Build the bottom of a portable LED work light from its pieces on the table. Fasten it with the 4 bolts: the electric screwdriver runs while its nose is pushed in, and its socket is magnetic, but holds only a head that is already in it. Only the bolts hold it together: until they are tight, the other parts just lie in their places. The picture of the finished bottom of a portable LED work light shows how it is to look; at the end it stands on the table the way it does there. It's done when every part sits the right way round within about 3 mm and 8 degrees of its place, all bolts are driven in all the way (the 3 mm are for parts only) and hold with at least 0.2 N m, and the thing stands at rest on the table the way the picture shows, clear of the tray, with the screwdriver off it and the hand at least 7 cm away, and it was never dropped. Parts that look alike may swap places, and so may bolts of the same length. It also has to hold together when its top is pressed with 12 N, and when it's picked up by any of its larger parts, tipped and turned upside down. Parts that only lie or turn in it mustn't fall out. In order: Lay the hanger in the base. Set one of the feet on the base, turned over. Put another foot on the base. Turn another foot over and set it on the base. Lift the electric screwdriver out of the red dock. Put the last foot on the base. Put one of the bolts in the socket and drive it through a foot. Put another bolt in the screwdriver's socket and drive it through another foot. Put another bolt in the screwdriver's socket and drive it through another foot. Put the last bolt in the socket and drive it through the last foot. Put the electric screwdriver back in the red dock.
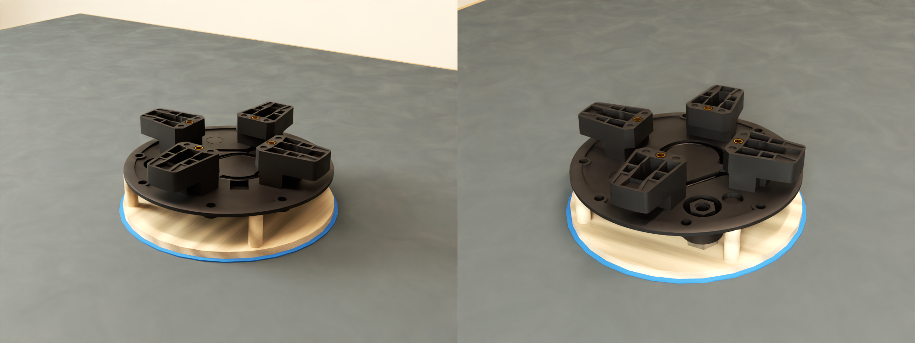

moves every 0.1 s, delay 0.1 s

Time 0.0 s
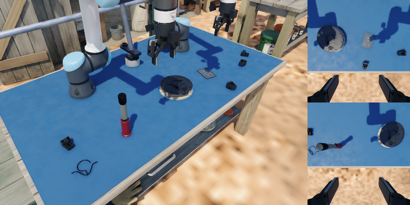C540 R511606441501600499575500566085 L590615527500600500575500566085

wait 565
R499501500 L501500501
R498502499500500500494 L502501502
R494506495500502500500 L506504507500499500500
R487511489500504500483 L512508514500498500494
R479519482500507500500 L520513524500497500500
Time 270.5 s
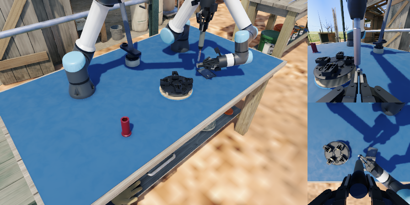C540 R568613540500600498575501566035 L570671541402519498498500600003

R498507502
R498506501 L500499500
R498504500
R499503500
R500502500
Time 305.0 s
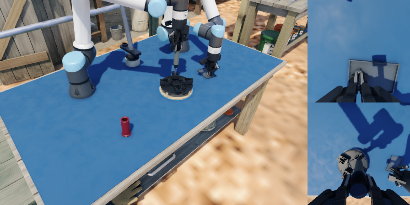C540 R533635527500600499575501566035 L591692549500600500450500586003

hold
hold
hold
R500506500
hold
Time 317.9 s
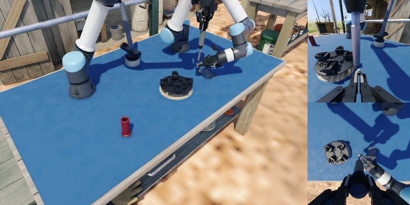C540 R568611540500600498575501566035 L570670541407536498498500600003

hold
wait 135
R500500500
R500502500
R499505501
R498507502
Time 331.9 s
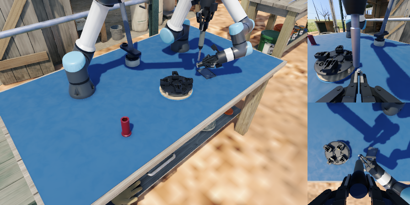C540 R568612540500600498575501566035 L570670541407537498498500600003

R497508502
R498507502
R499504501
R499503500
R500502499
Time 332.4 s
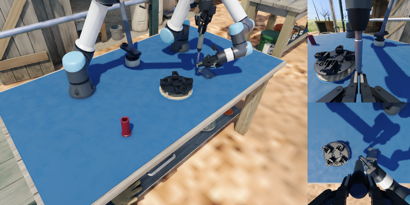C540 R567616541500600498575501566035 L570670541407537498498500600003

R500501500
hold
hold
R500501500
hold
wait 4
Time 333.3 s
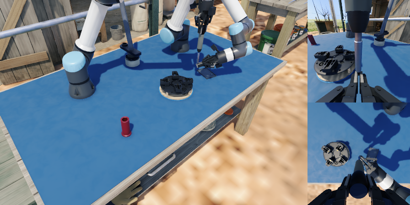C540 R567616541500600498575501566035 L569671541407537498498500600003

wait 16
R499500501
hold
hold
R500500501
hold
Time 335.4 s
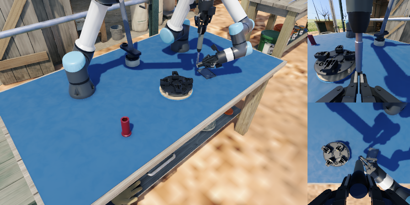C540 R567616541500600498575501566035 L569670541407537498498500600003

hold
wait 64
R499501500
R499502500
R500503500
R500503500
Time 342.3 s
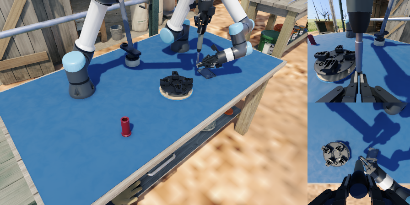C540 R567617541501600498575501566035 L569671541407537498498500600003

R500503500
R500503500
R500504500
hold
hold
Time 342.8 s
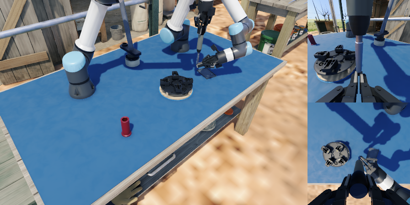C540 R566617541500600498575501566035 L569671541407537498498500600004

hold
R500502501500500500500
hold
hold
hold
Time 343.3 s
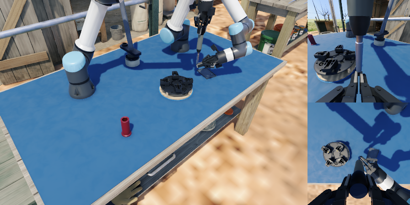C540 R566617541500600497575502566035 L569671541407537498498500600003

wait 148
R500503500
hold
R500503499
hold
hold
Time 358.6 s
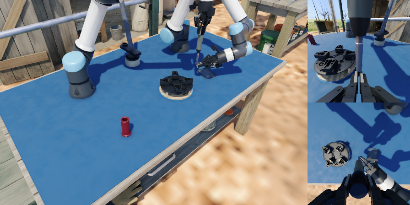C540 R566618541500600498575502566035 L569671541407537498498500600003

hold
R501502500
hold
hold
hold
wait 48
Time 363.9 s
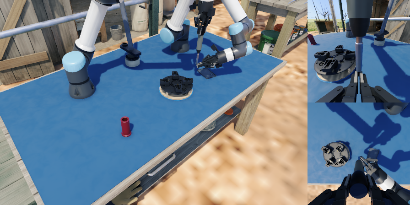C540 R566618541500600498575502566035 L569671541407537498498500600003

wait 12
R501501500
R501497500
R501492500
R502488499
R503484497
R503487496
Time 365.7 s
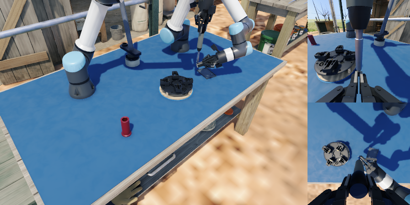C540 R567613541500600498575501566035 L570670541407537498498500600003

R502491497
hold
R501497499
hold
R500498500
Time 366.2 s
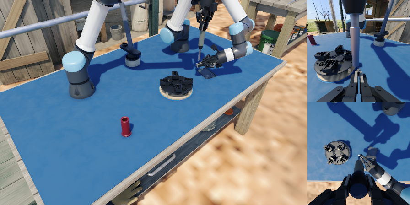C540 R568611540500600498575501566035 L570670541407537498498500600003

hold
hold
hold
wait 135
L500500500500500502500
L500500500500500505500
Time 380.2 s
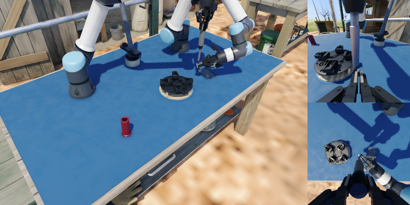C540 R568611540500600498575501566035 L569670541407535498498500600003

L500500500500500508500
L501501500500500512500
L501501500500500514500
L501500500500500512500
L501500500499500508500
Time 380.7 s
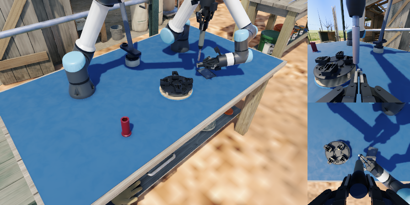C540 R568611540500600498575501566035 L570670541401516498498499600003

L500500500499500505500
hold
hold
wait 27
R500500500
R500502500
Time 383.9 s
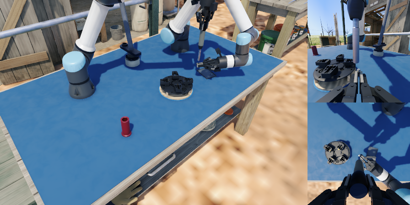C540 R568611540500600498575501566035 L570670541401512498498500600003

R499505501
R498507502
R497507503
R498506503
R499505502
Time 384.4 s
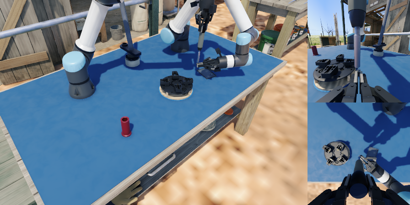C540 R567615541500600498575501566035 L570670541401512498498500600003

R500503500
R500501500
R500501500
hold
L500499500
hold
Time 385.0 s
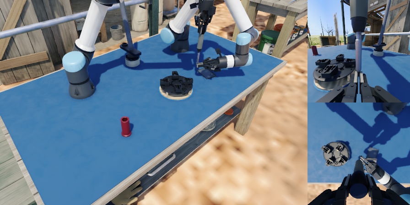C540 R567616541500600498575501566035 L570670541401512498498500600003

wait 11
R501501500
R500502500
R500503500
R500503500
R500504500
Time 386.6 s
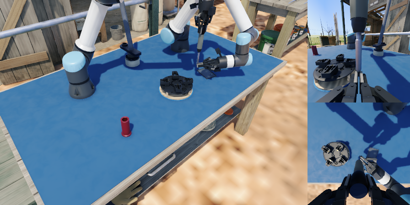C540 R567617541500600498575501566035 L570671541401512498498500600003

hold
hold
R500503500
hold
hold
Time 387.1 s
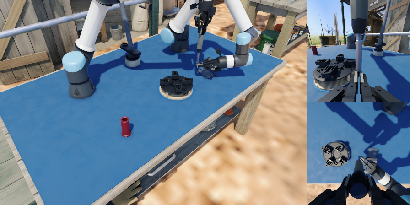C540 R567617541500600498575501566035 L570671541401513498498500600003

hold
hold
hold
hold
hold
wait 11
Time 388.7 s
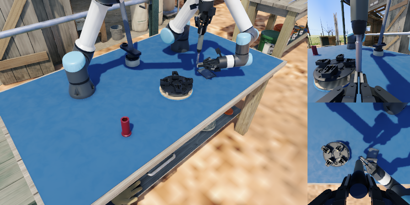C540 R567617541500600498575502566035 L570671541401512498498500600003

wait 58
L500499500500500500509
hold
hold
L500500500
hold
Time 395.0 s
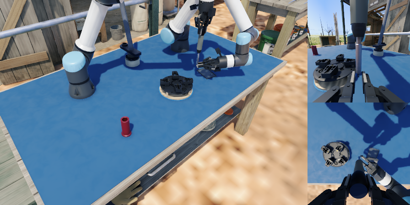C540 R567618541500600498575502566035 L570670541401513498498500600015

hold
hold
hold
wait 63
R500498500
R499496499 L503500500
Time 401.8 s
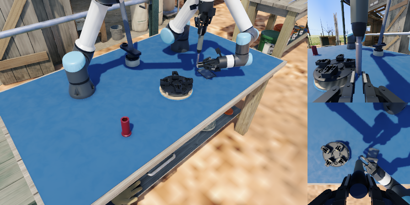C540 R567618541500600498575501566035 L570670541401512498498500600015

R499491498 L508500500
R497486496 L513500501497501499500
R492481489 L517501502489504496500
R486480480500499500500 L517502503480507493500
R478484468 L514503504470511490500
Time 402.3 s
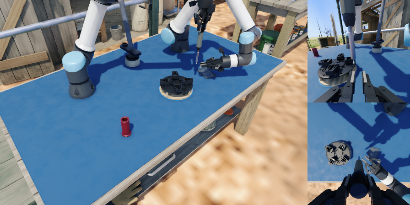C540 R563610536500600498575501566035 L577671542402518500503516599015

R472492459 L511503505463516488500
R469499457 L509503505460519487500
R467503455 L508504505458521487500
R468508455 L507503506460523487500
R470513457 L507503506461525487500
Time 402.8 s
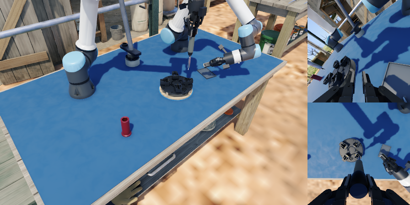C540 R547611512501600498575501567035 L582673545411543511542573554015

R472516460 L507503506462528487500
R476517467 L507503506464529488500
R484516477500501501500 L506503506466531488500
R492513486 L506503506467533488503
R497508494 L506503506468535487503
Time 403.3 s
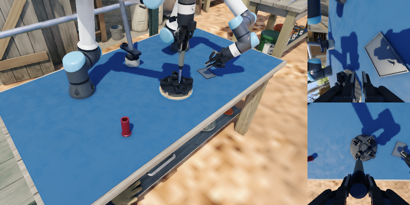C540 R536620497500600498575501566035 L586675548432571517564570468018

R499503499 L506503506470536487497
L506504505473537487500
L506504505474539487500
L506504505477540486500
L505505505479542485500
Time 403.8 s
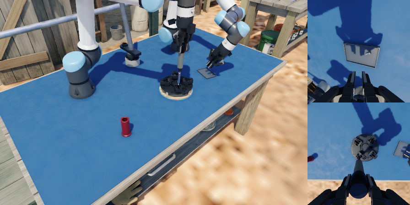C540 R535621496500600498575501566035 L589677551462592513527525407014

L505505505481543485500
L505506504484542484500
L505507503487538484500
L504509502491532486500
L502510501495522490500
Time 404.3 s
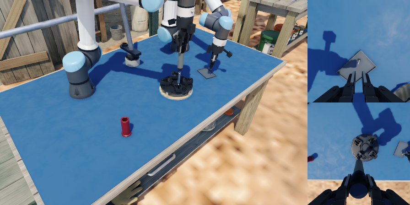C540 R535621496500600498575501566035 L592681553494600503457500410014

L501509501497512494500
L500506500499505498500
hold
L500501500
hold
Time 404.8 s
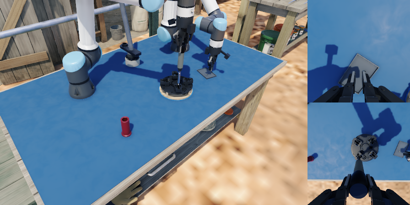C540 R535621496500600498575502566035 L593683553500600501447500415014

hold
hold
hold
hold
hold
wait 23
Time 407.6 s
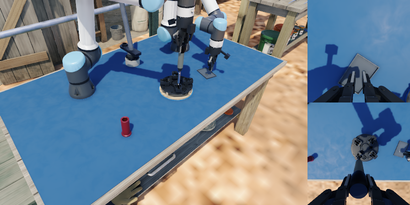C540 R535621496500600498575502566035 L593683553499600501447500415014

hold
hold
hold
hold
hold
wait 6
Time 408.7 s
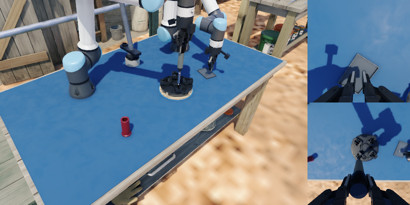C540 R535621496500600498575502566035 L593683553499600501447500415014

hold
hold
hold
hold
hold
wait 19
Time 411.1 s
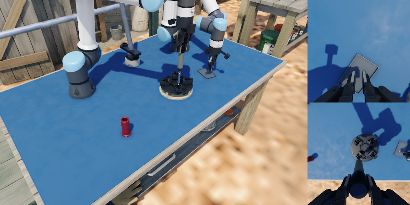C540 R535621496500600498575502566035 L593683553499600501447500415014

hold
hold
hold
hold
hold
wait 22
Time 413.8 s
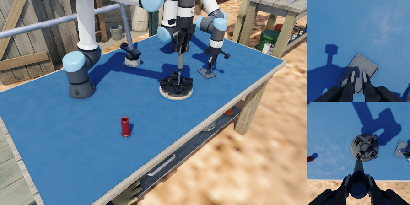C540 R535621496500600498575502566035 L593683553499600501447500415014

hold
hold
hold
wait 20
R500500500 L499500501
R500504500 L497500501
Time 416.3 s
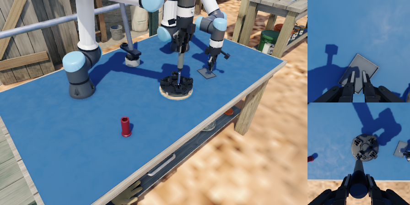C540 R535621496500600498575502566035 L593683553499600501447500415014

R500508500 L493500500500499500504
R501510500 L490500500
R501509500 L487499501
R500508500 L488499501499499500500
R500507500 L490500500
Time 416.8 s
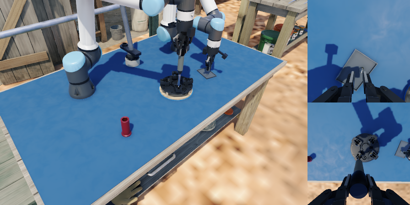C540 R536626496500600498575502566035 L588683553500600500448500414018

R500504500 L493500500
R500502500 L497500500500500500497
hold
L500500500
hold
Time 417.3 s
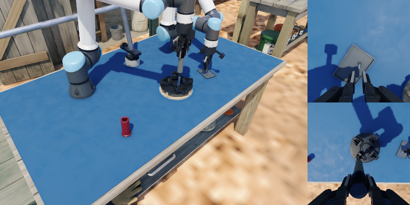C540 R536628496500600498575502566035 L585683553500600500449500414015

hold
hold
hold
hold
hold
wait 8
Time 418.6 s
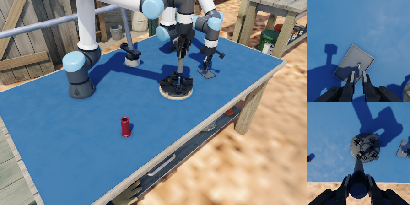C540 R536628496500600498575501566035 L585683553500600500449500414015

hold
hold
hold
hold
hold
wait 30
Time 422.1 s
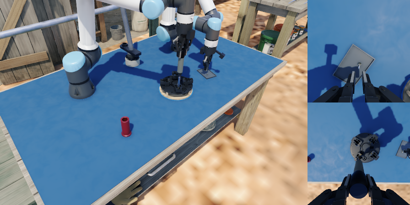C540 R536628496500600498575501566035 L585683553500600500449500414015

hold
hold
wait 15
R499500500
R499502500
R499504500
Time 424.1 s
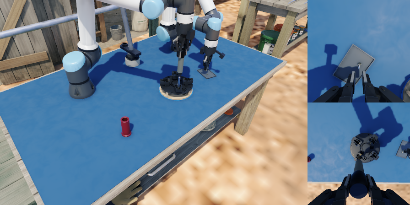C540 R536628496500600498575501566035 L585683553500600500449500414015

R500505500
R500504500
R500504500
R500504500
R500501500
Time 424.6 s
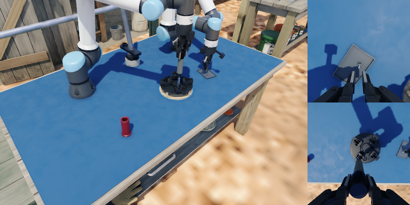C540 R535630496500600498575502566035 L585683553500600500449500414015

R500502500
R500504500
R500506500
R500506500
R500506500
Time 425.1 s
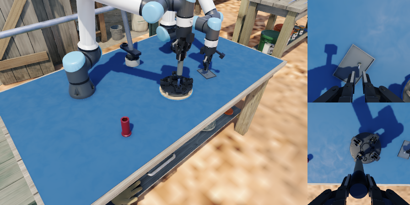C540 R535633496500600498575501566035 L585683553500600500449500414015

R500506499
hold
R499504500
hold
R500505500
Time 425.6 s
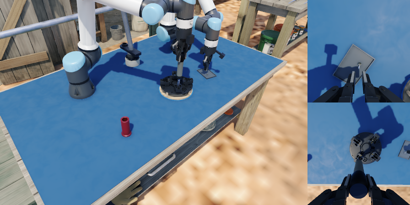C540 R535634496500600498575501566035 L585683553500600500449500414015

R500505500
R500505500
hold
hold
R499506500
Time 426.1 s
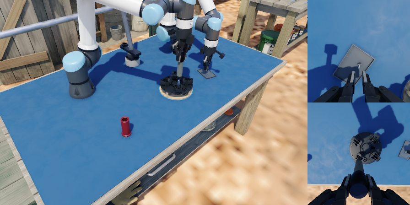C540 R536634496500600498575501566035 L585683553500600500449500414015

hold
hold
hold
hold
hold
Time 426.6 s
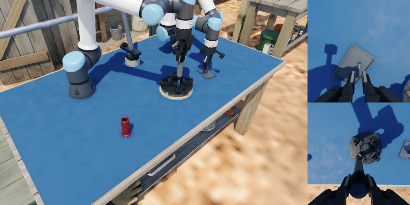C540 R535634496500600498575501566035 L585683553500600500449500414015

hold
hold
R500506500
hold
hold
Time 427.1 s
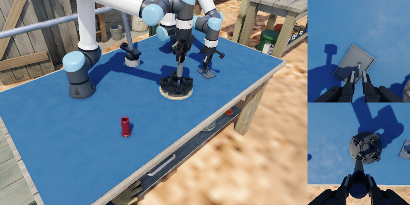C540 R536634496500600498575501566035 L585683553500600500449500414015

hold
hold
hold
hold
hold
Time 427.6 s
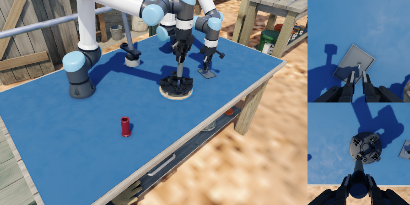C540 R536635496500600498575501566035 L585683553500600500449500414015

R499506500
hold
hold
hold
hold
